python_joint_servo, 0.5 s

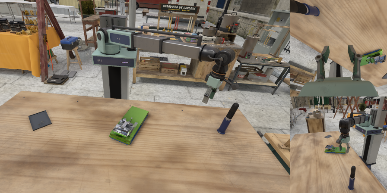R joints -48 96 207 207 -1 -95 4, 638 639 257, 1 -1 -100, 69 -72 1, 56. Torso joints 670. Base. Camera 1277 272 686, -82 4 -57, -1 100 8
arm.servo_j([-0.830, 1.668, 0.207, 0.207, -0.011, -1.665, 0.067])
arm.gripper.move(0.056)
torso.move(0.670)
base.move(0.000, 0.000, 0.000)

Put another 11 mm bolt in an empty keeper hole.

arm.servo_j([-0.830, 1.668, 0.206, 0.206, -0.011, -1.664, 0.067])
base.move(-0.003, -0.124, 0.001)
